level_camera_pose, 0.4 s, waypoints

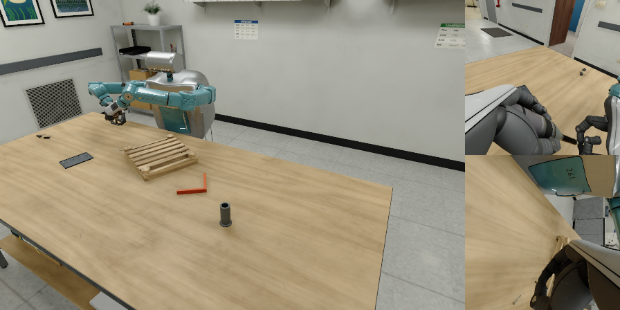R -689 649 1529, -3 80 -59, 96 19 21, 0, tips 18 39 106, 19 51 108, 7 45 62. L -653 555 1452, -23 71 67, 83 -22 51, 25, tips 18 -26 124, 24 -66 124, 6 -66 123. Base. Camera 761, -1 49 87, 100 2 0
R328662632497580441596519521000t500500500i500500500m500500500 L337639613477571567583478551025t500500500i500500500m500500500 B500500500

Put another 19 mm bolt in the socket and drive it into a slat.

R328662633t501504497i501497498m500499500 L336640615477571567583478551010t503467487i498514496m500514493
